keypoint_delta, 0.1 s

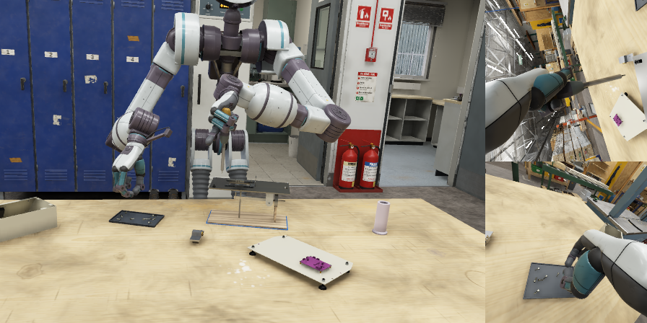R -319 454 1303, 15 99 -8, -49 0 -87, 0, tips 24 46 133, 27 71 136, 8 54 93. L 7 224 1271, 62 41 -66, 71 5 70, 0, tips 85 -118 98, 31 -41 87, 8 -44 69. Base. Camera 532, 2 24 97, 100 -6 0

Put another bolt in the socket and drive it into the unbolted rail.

R490520512492502498478502497t500500500i500499499m500500500 L514515509501502502501502502t499500501i501499495m500496499
